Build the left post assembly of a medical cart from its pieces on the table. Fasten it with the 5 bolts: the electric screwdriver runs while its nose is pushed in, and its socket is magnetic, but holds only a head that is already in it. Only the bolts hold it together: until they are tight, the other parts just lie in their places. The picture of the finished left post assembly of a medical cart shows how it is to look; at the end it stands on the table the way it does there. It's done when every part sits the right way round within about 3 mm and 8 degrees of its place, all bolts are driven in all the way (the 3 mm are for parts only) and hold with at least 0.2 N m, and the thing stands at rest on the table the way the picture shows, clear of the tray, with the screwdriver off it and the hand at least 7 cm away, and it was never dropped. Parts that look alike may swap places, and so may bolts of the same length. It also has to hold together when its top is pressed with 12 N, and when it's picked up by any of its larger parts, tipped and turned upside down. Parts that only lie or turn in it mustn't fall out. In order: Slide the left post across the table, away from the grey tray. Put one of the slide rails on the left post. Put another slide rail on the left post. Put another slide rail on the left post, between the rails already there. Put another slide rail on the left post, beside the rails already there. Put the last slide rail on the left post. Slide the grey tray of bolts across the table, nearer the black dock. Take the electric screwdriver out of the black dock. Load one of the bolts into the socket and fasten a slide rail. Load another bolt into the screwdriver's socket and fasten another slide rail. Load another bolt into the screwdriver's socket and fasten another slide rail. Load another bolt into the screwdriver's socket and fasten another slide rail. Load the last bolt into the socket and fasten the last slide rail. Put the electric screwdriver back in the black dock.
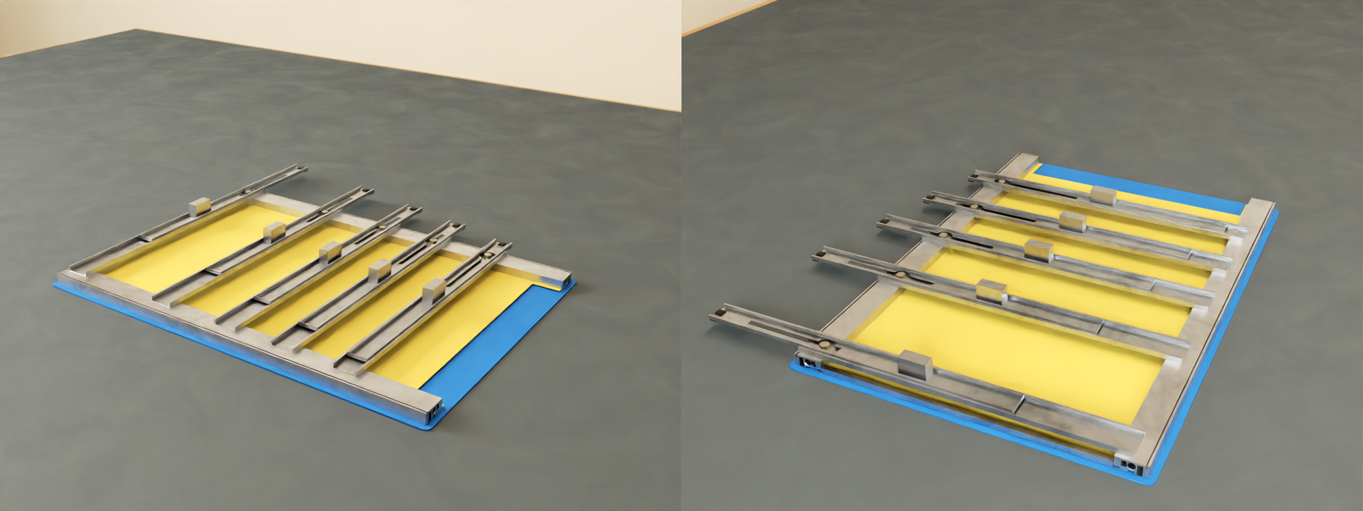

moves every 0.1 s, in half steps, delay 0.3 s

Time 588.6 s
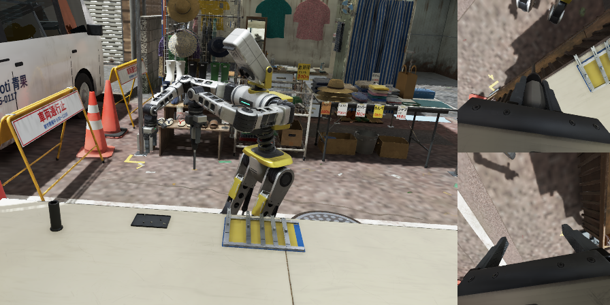C520 R402680758501600500488500401110e441599811 L470638674500600500562500422030e523597627

R503500542500508500500 L479500523500508500500 B493500508
R503500540500508500500 L481500521500508500500 B500500506
R501502522 L488500512 B504500512
R498502494500498500500 L502498496500498500500 B507500523
R497500470500494500500 L515498484502494500500 B510500534
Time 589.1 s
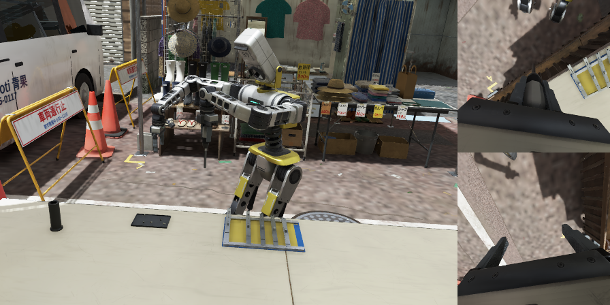C520 R408681764501600500487500401110e448600817 L475638680500600500561500421030e531597635

R496500456500492500500 L519498477502492500500 B512501544
R498500454500492500500 L521500477500492500500 B514501552
R501498458500492500500 L521498479500492500500 B516501559
R503498464500492500500 L519498483500492500500 B518501566
R503500468500494500500 L518498487500494500500 B520501571
